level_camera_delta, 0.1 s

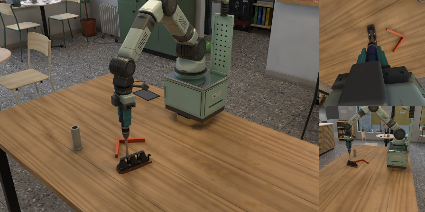R -145 655 1186, -2 100 -1, -54 0 84, 31. Camera 883, -1 45 89, 100 1 0

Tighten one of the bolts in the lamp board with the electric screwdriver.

R500503500500500500469
